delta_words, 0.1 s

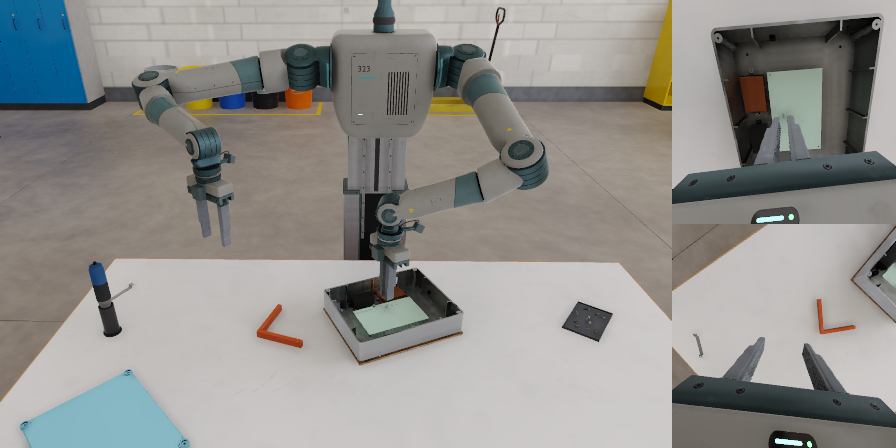R -324 643 1178, 0 100 0, 78 0 -63, 70. L 137 818 1162, 0 100 0, 45 0 -89, 14. Base. Camera 896, 0 46 89, 100 1 0

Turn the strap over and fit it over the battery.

R left 22 down 10 away 6 cw 5 L right 13 up 29 ccw 17 B500500500
